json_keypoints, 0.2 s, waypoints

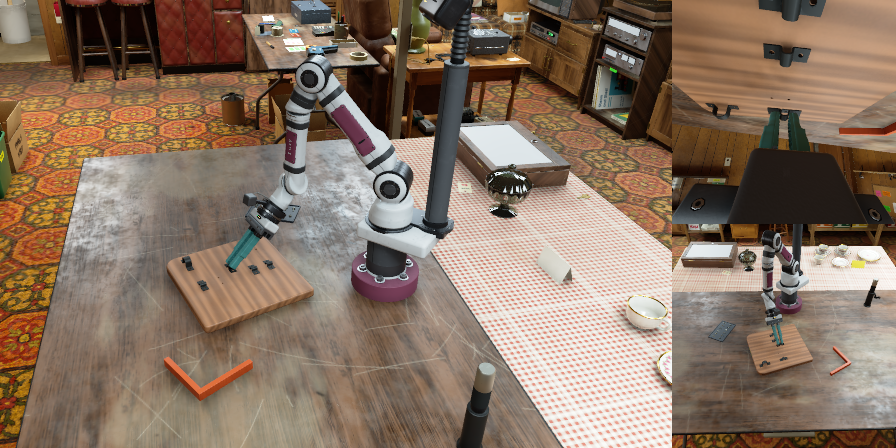R 219 -311 70, 64 -30 -71, 44 90 1, 10. Camera 1142 506 932, -74 -42 -52, -51 86 3
{"arm": {"points": [141.9, -274.1, 154.9, 211.9, -324.1, 69.9, 225.2, -297.1, 70.3]}}

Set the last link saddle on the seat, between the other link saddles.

{"arm": {"points": [140.7, -274.5, 144.0, 209.9, -323.6, 58.2, 221.7, -300.1, 58.3]}}
